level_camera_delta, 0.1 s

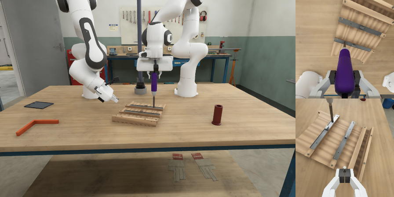R -176 322 893, 75 66 3, 14 -11 -98, 2. L 37 210 972, -1 100 1, -100 -1 -5, 33. Camera 1186, 0 33 94, 100 0 0

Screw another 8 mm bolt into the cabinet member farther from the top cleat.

R542499501509507490498 L500503501500501501467
